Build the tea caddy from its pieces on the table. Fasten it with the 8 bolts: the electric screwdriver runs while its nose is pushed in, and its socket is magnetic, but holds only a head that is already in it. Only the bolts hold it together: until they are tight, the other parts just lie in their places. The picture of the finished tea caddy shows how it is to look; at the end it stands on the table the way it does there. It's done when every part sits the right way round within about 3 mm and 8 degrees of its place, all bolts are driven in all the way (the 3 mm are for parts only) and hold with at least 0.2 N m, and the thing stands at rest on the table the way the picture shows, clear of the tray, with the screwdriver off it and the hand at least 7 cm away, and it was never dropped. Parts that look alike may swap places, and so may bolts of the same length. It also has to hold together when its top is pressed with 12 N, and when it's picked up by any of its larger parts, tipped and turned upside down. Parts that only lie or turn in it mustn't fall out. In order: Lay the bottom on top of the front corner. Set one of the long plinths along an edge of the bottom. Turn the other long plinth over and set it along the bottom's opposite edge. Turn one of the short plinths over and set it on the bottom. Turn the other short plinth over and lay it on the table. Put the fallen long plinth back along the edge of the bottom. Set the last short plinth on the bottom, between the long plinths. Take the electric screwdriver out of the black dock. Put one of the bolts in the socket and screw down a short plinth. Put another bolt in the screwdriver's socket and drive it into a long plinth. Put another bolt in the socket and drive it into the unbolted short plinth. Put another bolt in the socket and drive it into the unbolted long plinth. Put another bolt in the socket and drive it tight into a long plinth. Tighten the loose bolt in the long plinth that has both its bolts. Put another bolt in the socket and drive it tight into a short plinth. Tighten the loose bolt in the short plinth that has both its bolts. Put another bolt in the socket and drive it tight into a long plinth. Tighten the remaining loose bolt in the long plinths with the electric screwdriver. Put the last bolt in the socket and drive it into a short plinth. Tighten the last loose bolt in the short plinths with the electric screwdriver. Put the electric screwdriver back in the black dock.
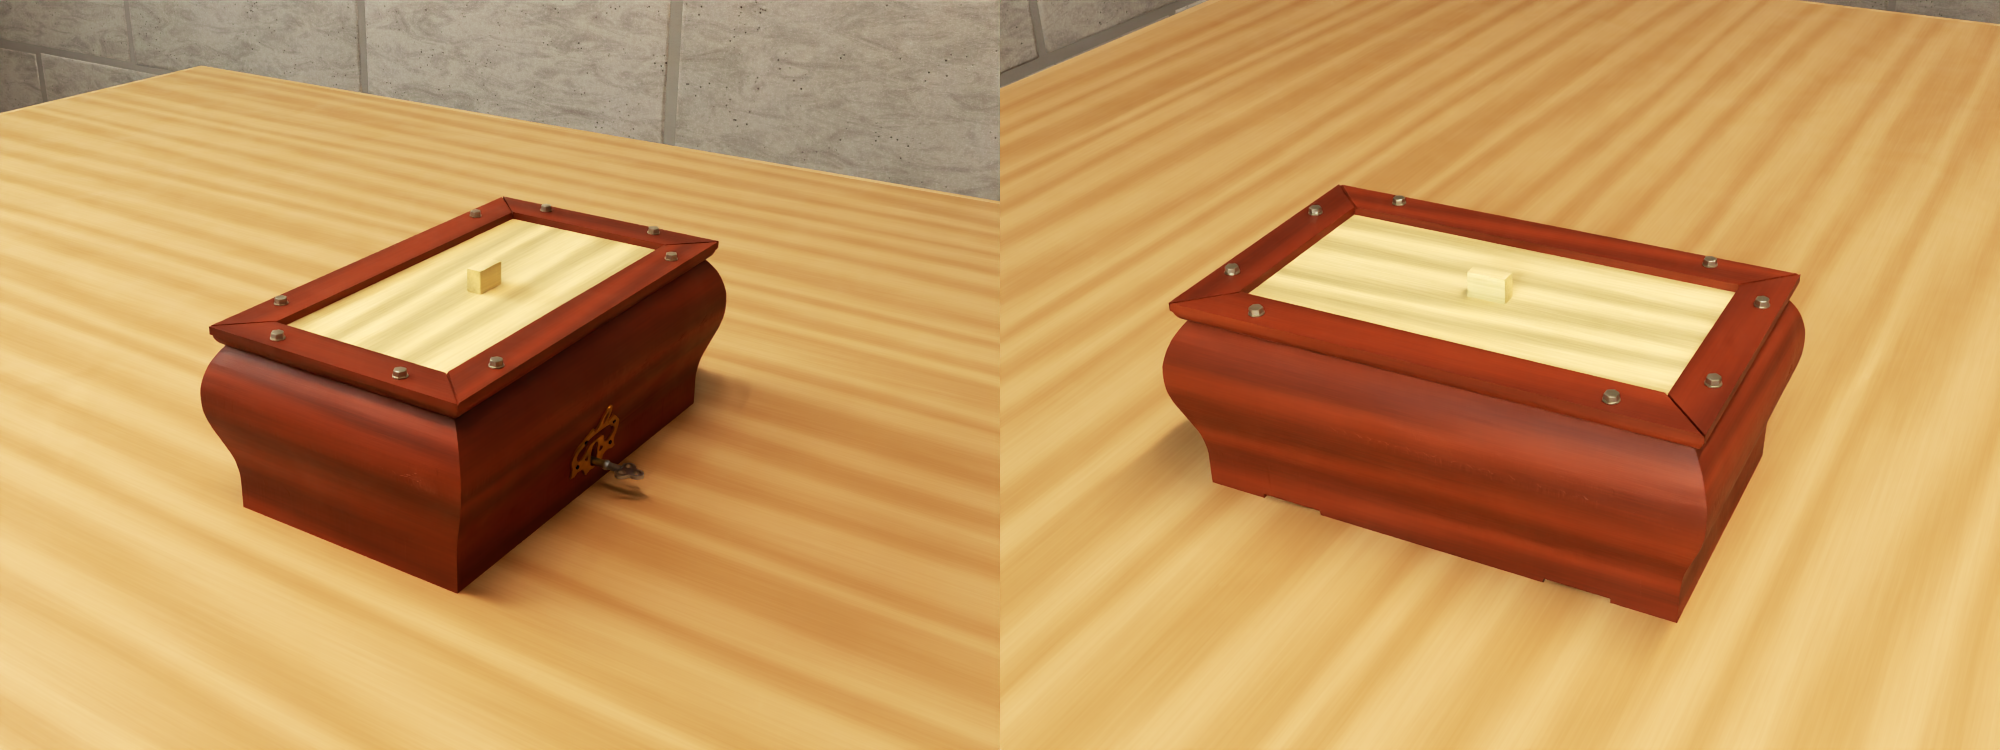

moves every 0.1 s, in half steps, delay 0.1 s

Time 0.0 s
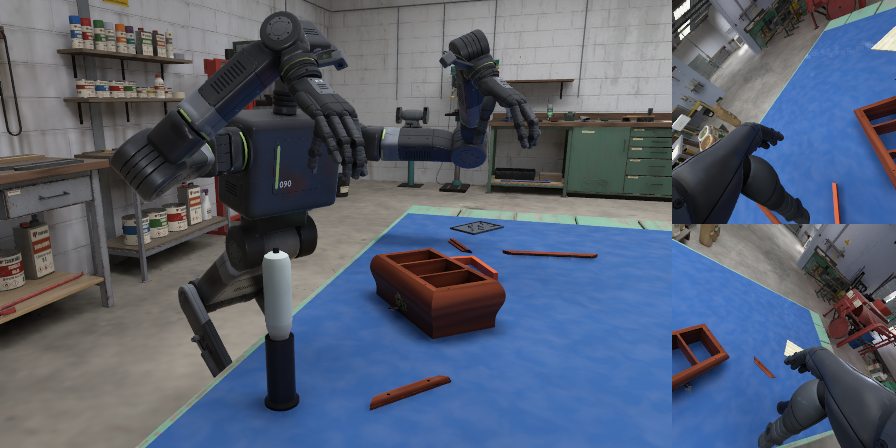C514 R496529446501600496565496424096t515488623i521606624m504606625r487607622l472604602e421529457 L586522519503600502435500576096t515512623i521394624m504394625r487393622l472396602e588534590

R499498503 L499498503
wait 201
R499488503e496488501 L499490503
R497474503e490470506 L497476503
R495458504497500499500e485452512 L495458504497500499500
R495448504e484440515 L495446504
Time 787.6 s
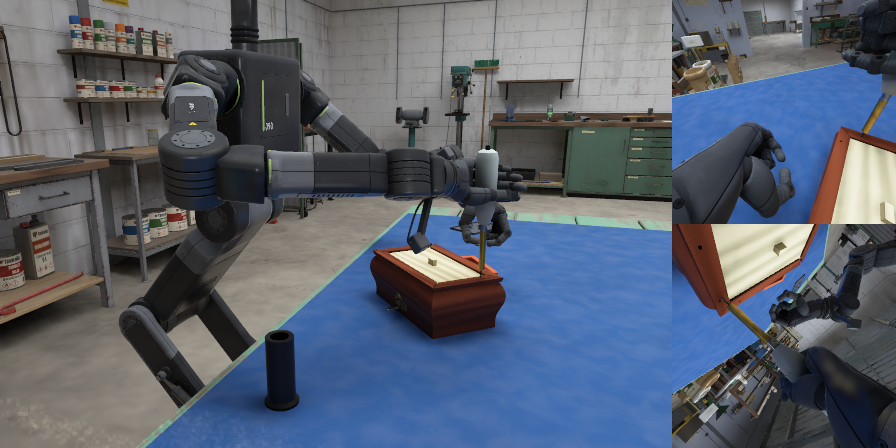C514 R575541452600504498501520598000t517563617i520579626m504545623r488560620l472586610e449526425 L573574493483588455407501536002t517465606i518441608m507457574r490460566l479461559e531552599

hold
hold
hold
hold
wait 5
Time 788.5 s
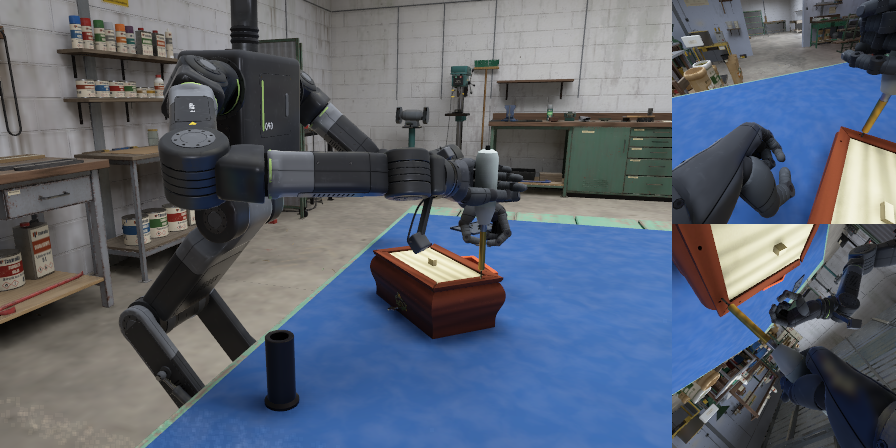C514 R575541452600505498501520598000t517563617i520579626m504545623r488560620l472586610e449526425 L573574493483588455407501536002t517465606i518441608m507457574r490460566l479461559e531552599

Re498514505
hold
hold
hold
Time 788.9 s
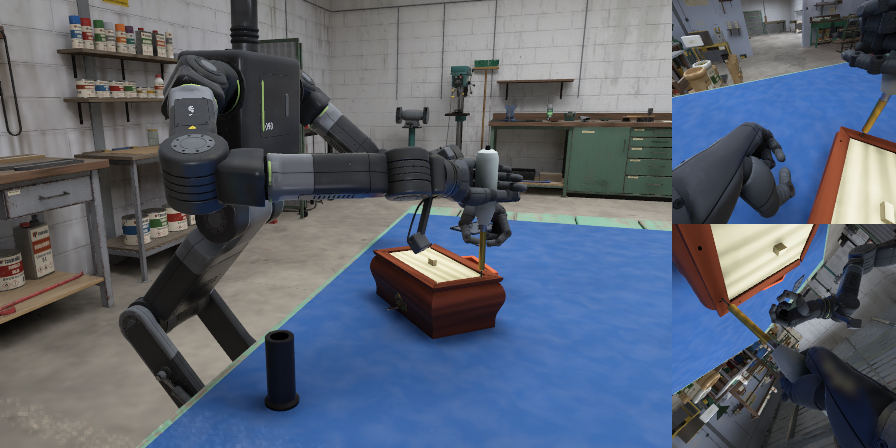C514 R575541452600505498501520598000t517563617i520579626m504545623r488560620l472586610e449528426 L573574493483588455407501536002t517465606i518441608m507457574r490460566l479461559e531552599

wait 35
Rm502489494
hold
hold
Rm501490495
hold
hold
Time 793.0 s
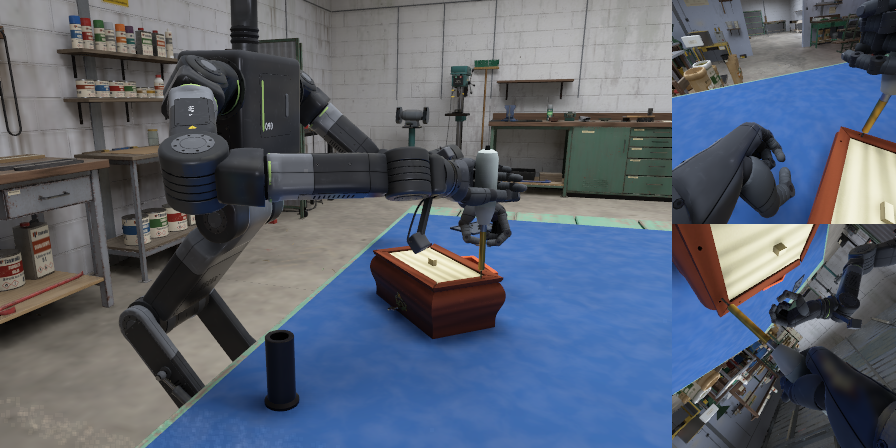C514 R575541452600505498501520598000t517563617i520579626m504545623r488560620l472586610e449528426 L573574493483588455407501536002t517465606i518441608m507457574r490460566l479461559e531552599

Rm501490495
hold
hold
hold
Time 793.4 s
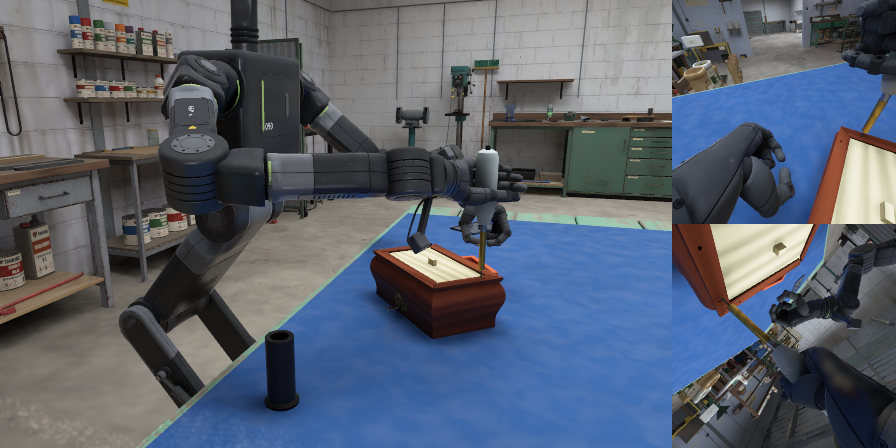C514 R575541452600505498501520598000t517563617i520579626m504544622r488560620l472586610e449528426 L573574493483588455407501536002t517465606i518441608m507457574r490460566l479461559e531552599

Rm502489494
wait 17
Rm502490495
hold
hold
hold
hold
R499496503
R499492503
hold
R501492502
R503492501
R504494500
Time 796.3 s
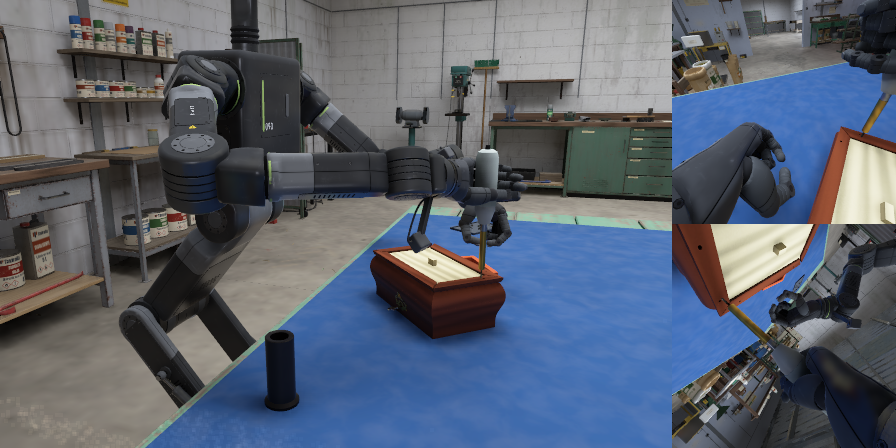C514 R575540452600505498501520598000t517563617i520579626m504544623r488560620l472586610e449528426 L573574493483588455407501536002t517465606i518441608m507457574r490460566l479461559e531552599

hold
R501498502
hold
R499498503
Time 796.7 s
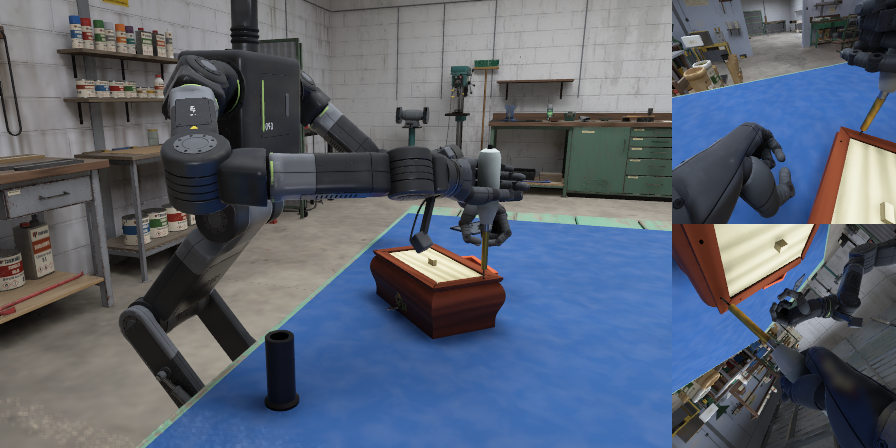C514 R576540451600505498501520598000t517563617i520579626m504544623r488560620l472586610e450528426 L573574493483588455407501536002t517465606i518441608m507457574r490460566l479461559e531552599

hold
R500498504
hold
hold
R497498503
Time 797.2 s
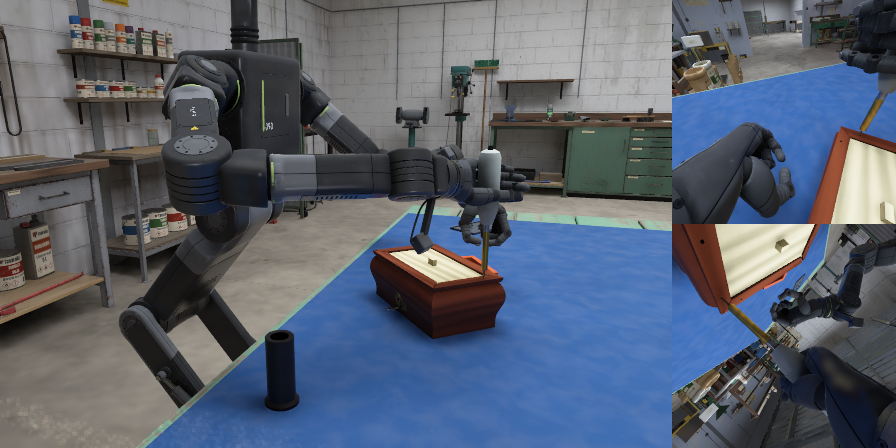C514 R576541451600505498501520598000t517563617i520579626m504544623r488560620l472586610e450528426 L573574493483588455407501536002t517465606i518441608m507457574r490460566l479461559e531552599

hold
R496498501
R498498501
hold
R501494502
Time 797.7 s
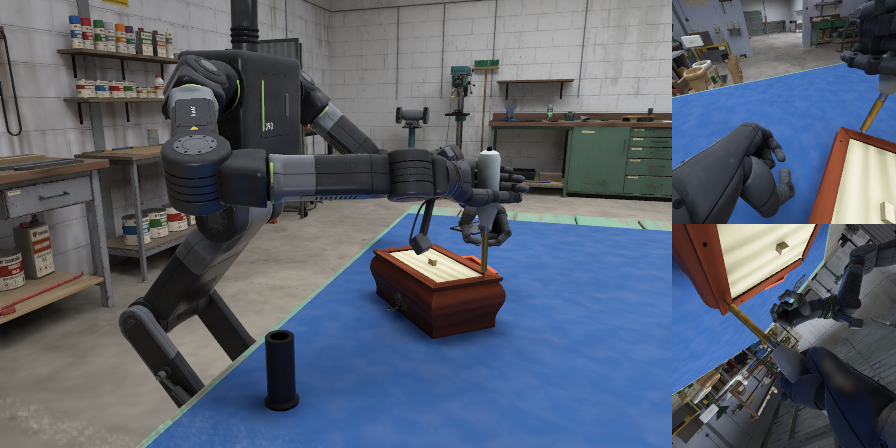C514 R576541451600505498501520598000t517563617i520580626m504544623r488560620l472586610e450528426 L573574493483588455407501536002t517465606i518441608m507457574r490460566l479461559e531552599

hold
R500496504
hold
hold
hold
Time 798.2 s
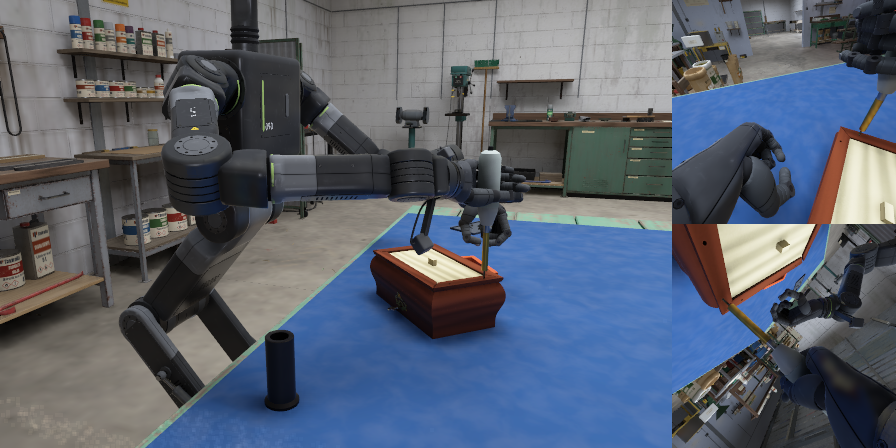C514 R576541451600504498501520598000t517563617i520579626m504544623r488560620l472586610e450528426 L573574493483588455407501536002t517465606i518441608m507457574r490460566l479461559e531552599

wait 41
R497498503
R497500503
R497502503
R497502503
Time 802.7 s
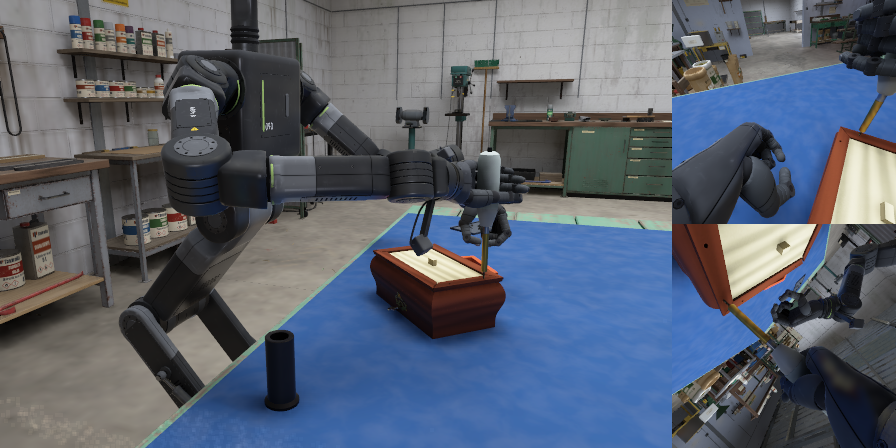C514 R576542451600504498501520598000t517563617i520579626m504544623r488560620l472586610e450529426 L573574493483588455407501536002t517465606i518441608m507457574r490460566l479461559e531552599

R498502505m502489494
R498502505
hold
R497500503m501490495
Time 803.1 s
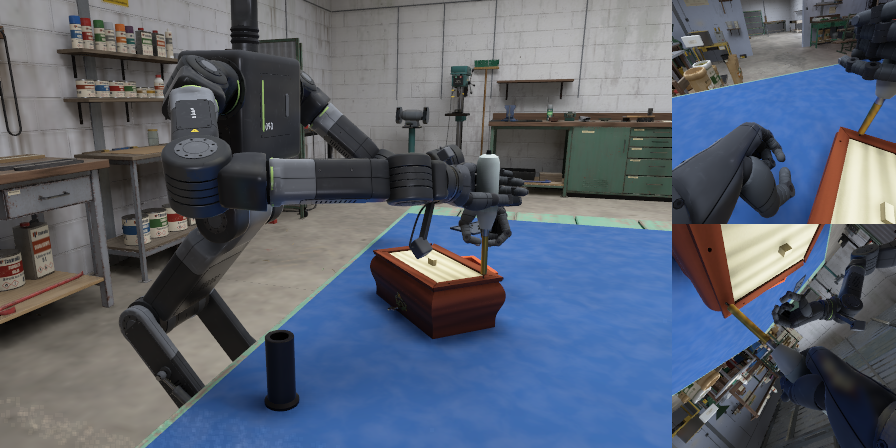C514 R576543452600504498501520598000t517563617i520579626m504544622r488560620l472586610e450529426 L573574493483588455407501536002t517465606i518441608m507457574r490460566l479461559e531552599

hold
hold
R496498501m501490495
hold
R498498501
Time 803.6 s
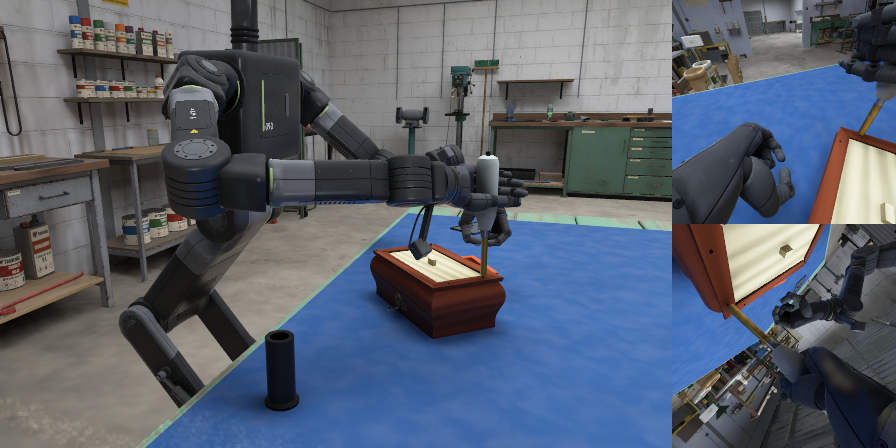C514 R575543452600504498501520598000t517563617i520579626m504545623r488560620l472586610e449530426 L573574493483588455407501536002t517465606i518441608m507457574r490460566l479461559e531552599

hold
R501498502
R501496502
R501496504
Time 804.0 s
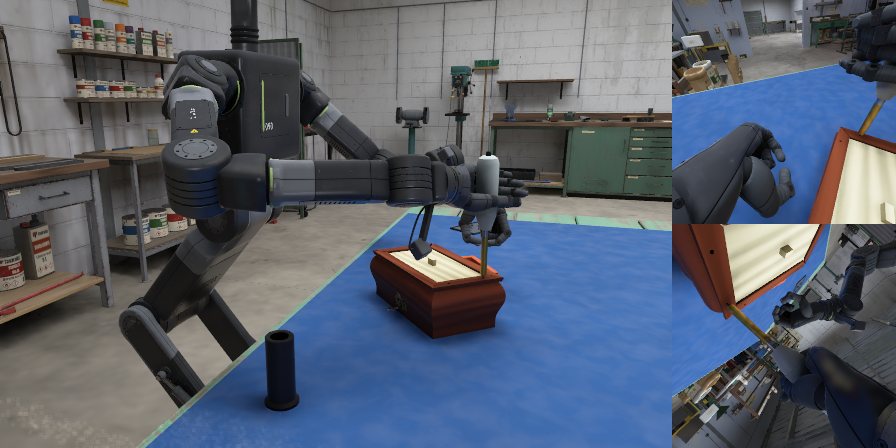C514 R576543451600505498501520598000t517563617i520579626m504545623r488560620l472586610e450529426 L573574493483588455407501536002t517465606i518441608m507457574r490460566l479461559e531552599

R500496504
R498496505
hold
R495496504
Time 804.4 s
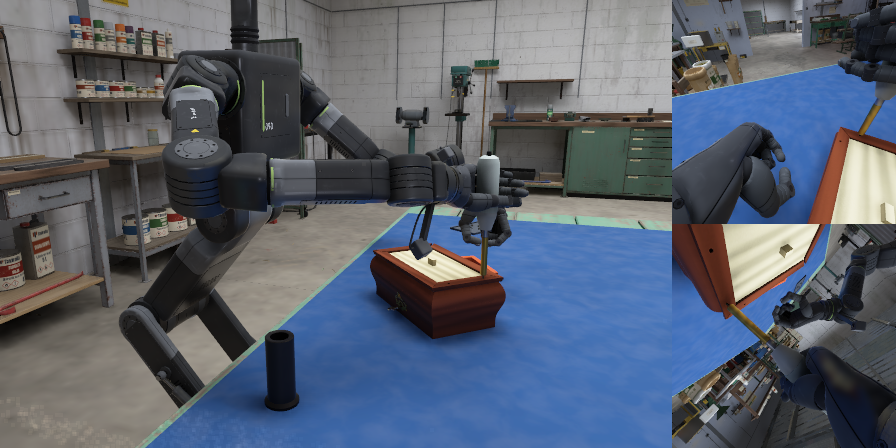C514 R576543452600505498501520598000t517563617i520579626m504545623r488560620l472586610e450529426 L573574493483588455407501536002t517465606i518441608m507457574r490460566l479461559e531552599

hold
R496496501
R498496501
hold
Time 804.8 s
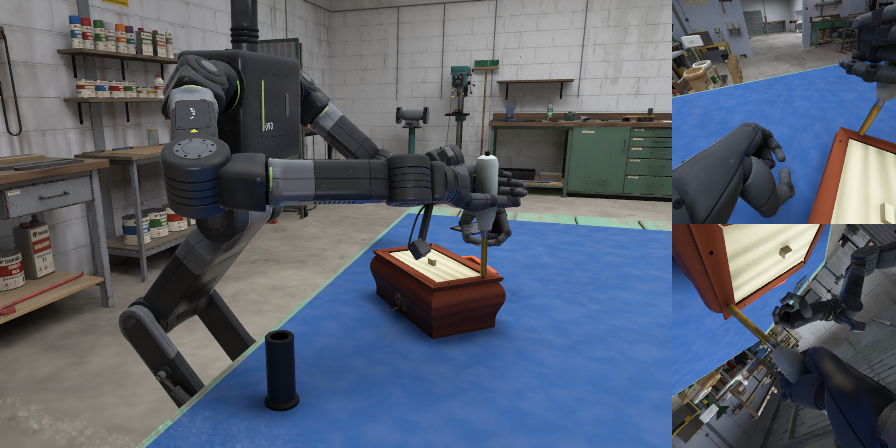C514 R575543452600505498501520598000t517563617i520579626m504545623r488560620l472586610e449529426 L573574493483588455407501536002t517465606i518441608m507457574r490460566l479461559e531552599

R500496500
hold
R501496502
R500496504
hold
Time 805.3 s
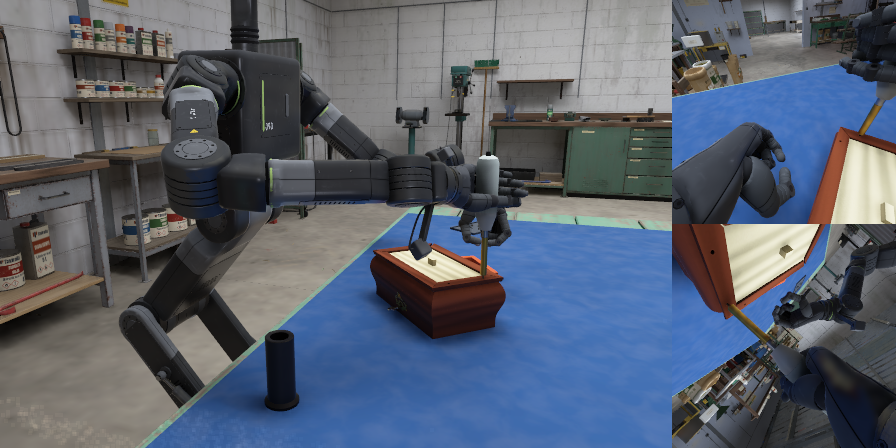C514 R576543451600505498501520598000t517563617i520580626m504545623r488560620l472586610e450530426 L573574493483588455407501536002t517465606i518441608m507457574r490460566l479461559e531552599

hold
hold
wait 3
Re500514506
hold
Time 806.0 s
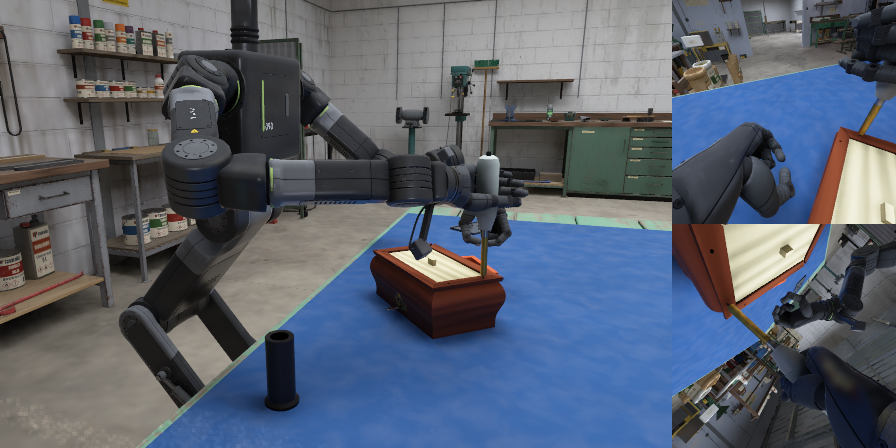C514 R576543452600504498501520598000t517563617i520580626m504545623r488560620l472586610e450530427 L573574493483588455407501536002t517465606i518441608m507457574r490460566l479461559e531552599

hold
hold
hold
Rm502489494
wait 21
Rm502490495
hold
hold
hold
hold
hold
hold
hold
hold
hold
hold
hold
hold
hold
R500498504
R500500504
R499502503
R499504503
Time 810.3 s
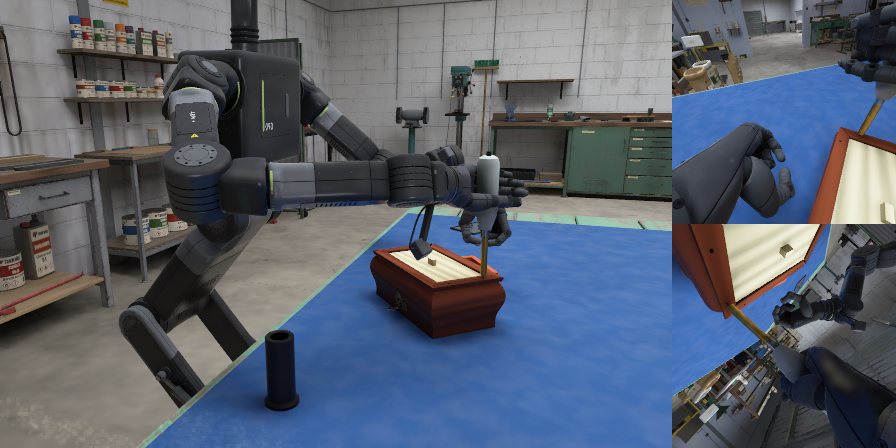C514 R576543452600504498501520598000t517563617i520579626m504544623r488560620l472586610e450532427 L573574493483588455407501536002t517465606i518441608m507457574r490460566l479461559e531552599

hold
R499506503
R499506503
R497506503
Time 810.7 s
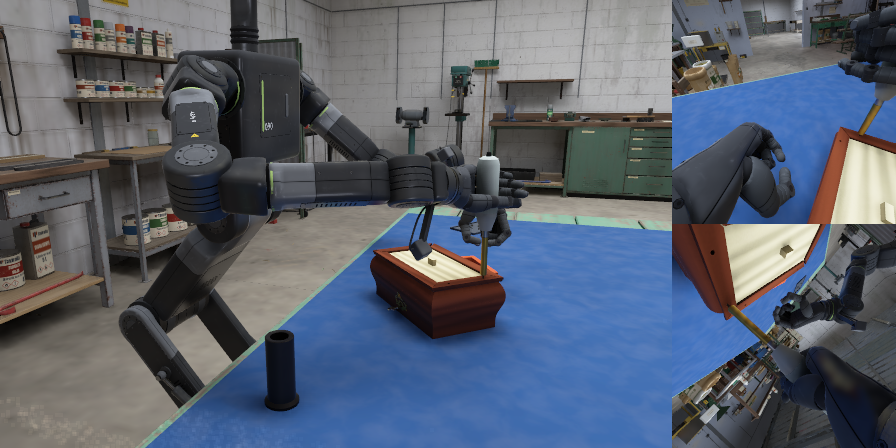C514 R576544452600505498501520598000t517563617i520579626m504544623r488560620l472586610e450532427 L573574493483588455407501536002t517465606i518441608m507457574r490460566l479461559e531552599

R497506503
hold
hold
R499504503
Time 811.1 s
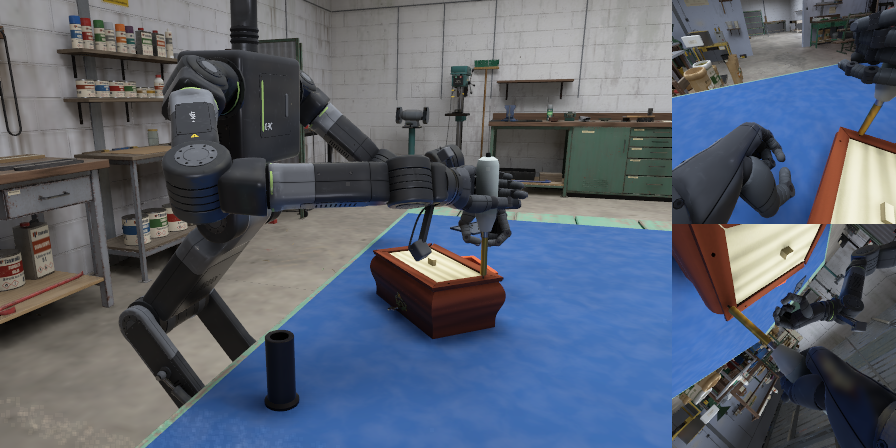C514 R576544452600505498501520598000t517563617i520579626m504544623r488560620l472586610e450532427 L573574493483588455407501536002t517465606i518441608m507457574r490460566l479461559e531552599

hold
R499504503
R499506503
hold
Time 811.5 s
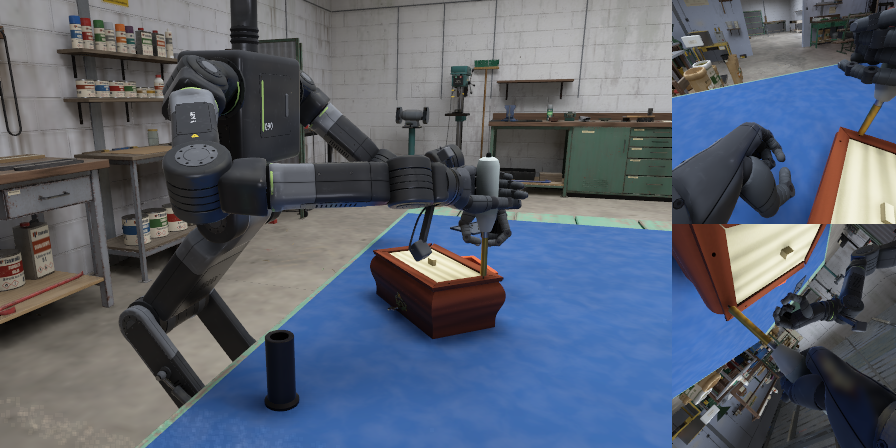C514 R576544452600505498501520598000t517563617i520579626m504544623r488560620l472586610e450532428 L573574493483588455407501536002t517465606i518441608m507457574r490460566l479461559e531552599

R499506503
R499506503
hold
R499506503
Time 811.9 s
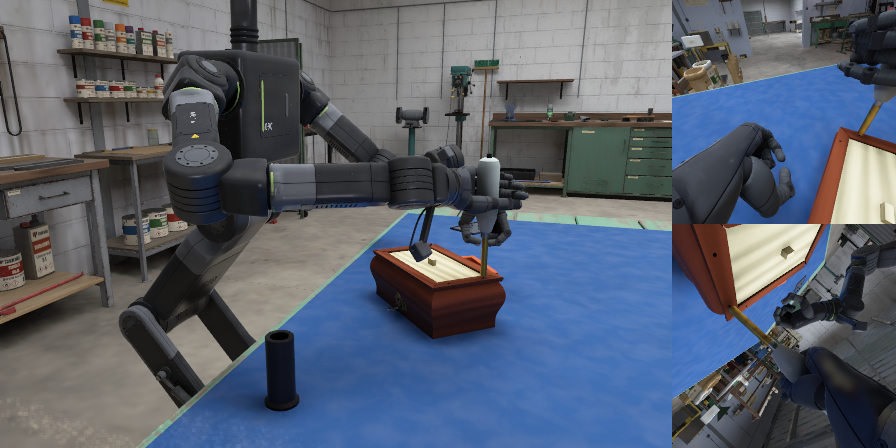C514 R576544452600505498501520598000t517563617i520579626m504544623r488560620l472586610e450532428 L573574493483588455407501536002t517465606i518441608m507457574r490460566l479461559e531552599

hold
R499506503
hold
hold
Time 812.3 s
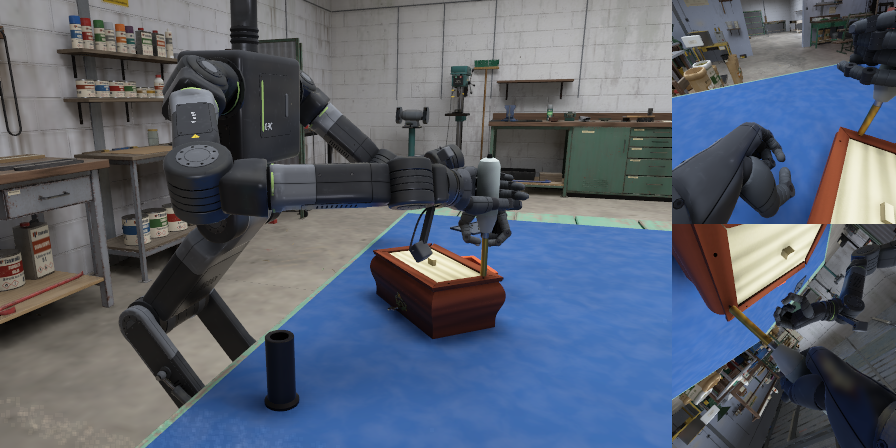C514 R576544451600505498501520598000t517563617i520579626m504544623r488560620l472586610e450532428 L573574493483588455407501536002t517465606i518441608m507457574r490460566l479461559e531552599

R497506503
hold
hold
hold
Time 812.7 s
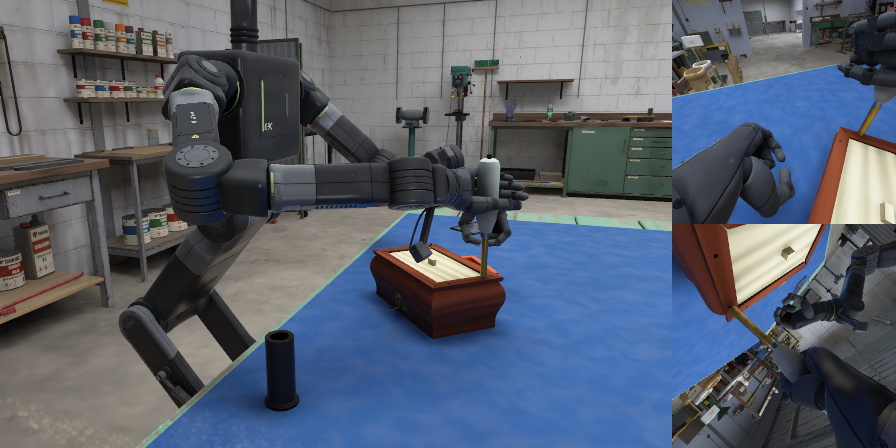C514 R576544452600505498501520598000t517563617i520579626m504544623r488560620l472586610e450532428 L573574493483588455407501536002t517465606i518441608m507457574r490460566l479461559e531552599

hold
hold
hold
hold
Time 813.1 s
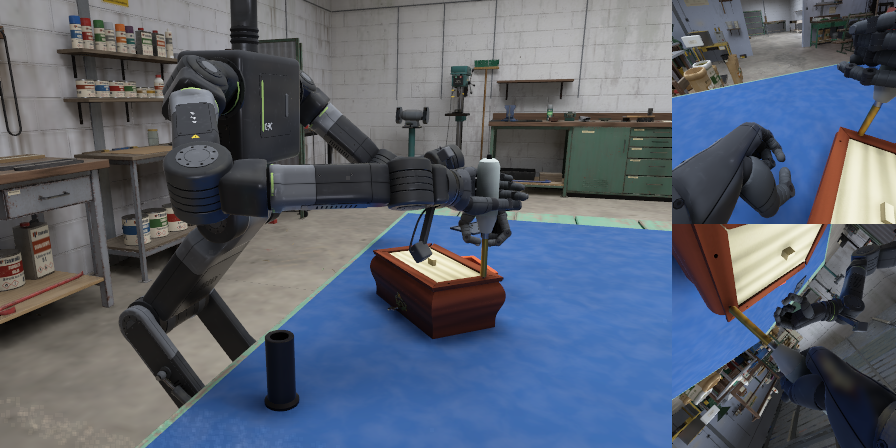C514 R576544451600505498501520598000t517563617i520579626m504544623r488560620l472586610e450532428 L573574493483588455407501536002t517465606i518441608m507457574r490460566l479461559e531552599

hold
hold
hold
hold
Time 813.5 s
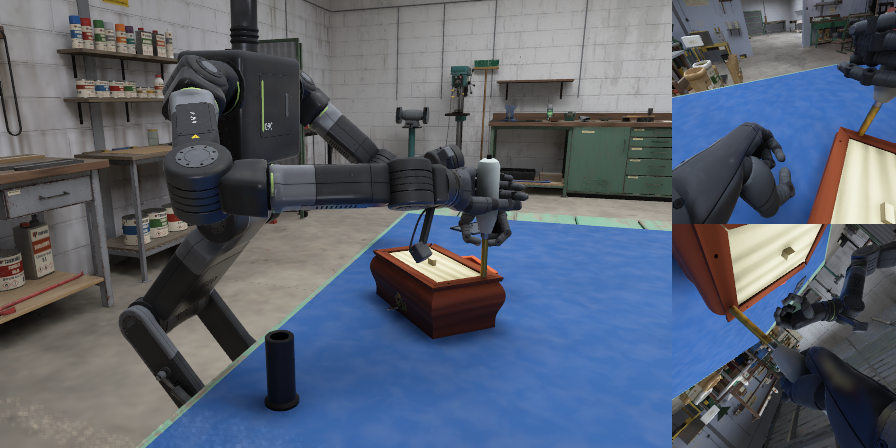C514 R576545451600505498501520598000t517563617i520579626m504544623r488560620l472586610e450532428 L573574493483588455407501536002t517465606i518441608m507457574r490460566l479461559e531552599

hold
hold
hold
hold
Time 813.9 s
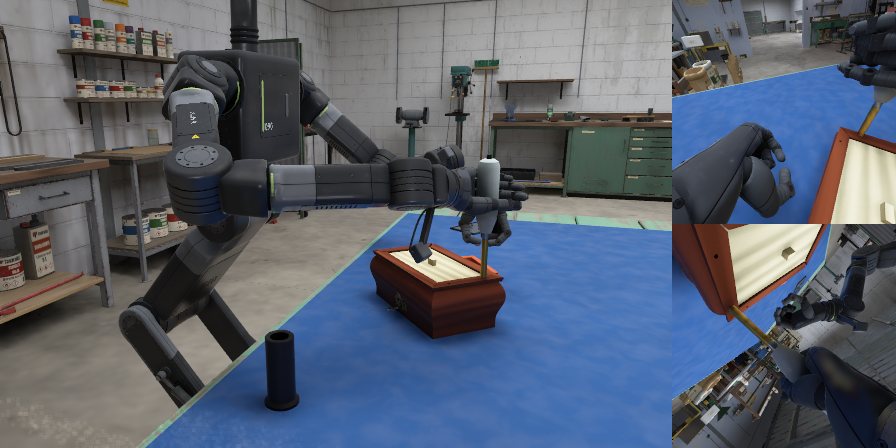C514 R576545451600505498501520598000t517563617i520579626m504544623r488560620l472586610e450532428 L573574493483588455407501536002t517465606i518441608m507457574r490460566l479461559e531552599

hold
hold
hold
hold
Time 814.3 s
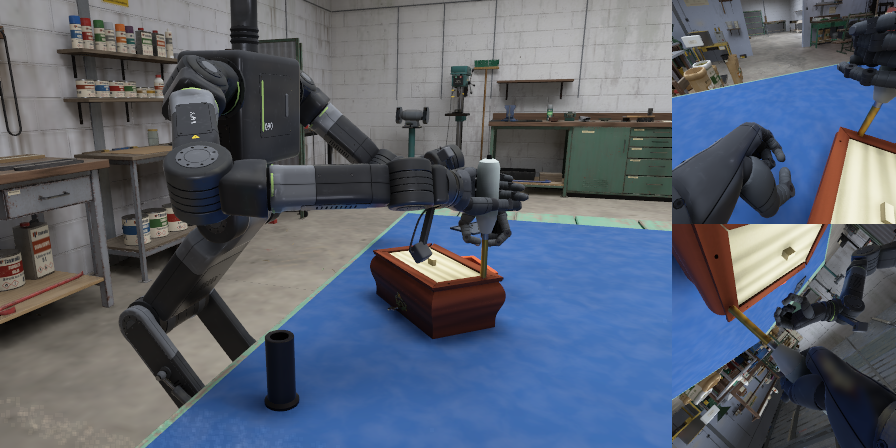C514 R576545451600505498501520598000t517563617i520579626m504544623r488560620l472586610e450532428 L573574493483588455407501536002t517465606i518441608m507457574r490460566l479461559e531552599

hold
hold
hold
hold
